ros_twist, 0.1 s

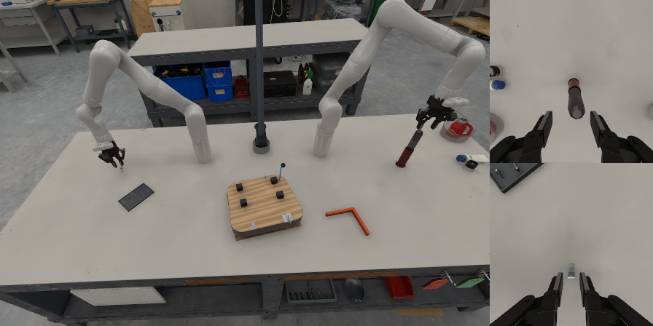R 123 -785 61, 9 3 -100, 26 -97 -1, 25. L 191 732 261, -1 0 -100, 0 -100 0, 56. Camera 1043 -77 929, -71 -2 -71, 2 100 -5

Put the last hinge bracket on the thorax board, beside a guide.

right_twist: {linear: {x: 0.010, y: 0.001, z: -0.021}, angular: {x: 0.00, y: 0.00, z: 0.00}}
right_gripper: {position: 0.025}
left_twist: {linear: {x: 0.000, y: 0.000, z: 0.000}, angular: {x: 0.00, y: 0.00, z: 0.00}}
left_gripper: {position: 0.056}
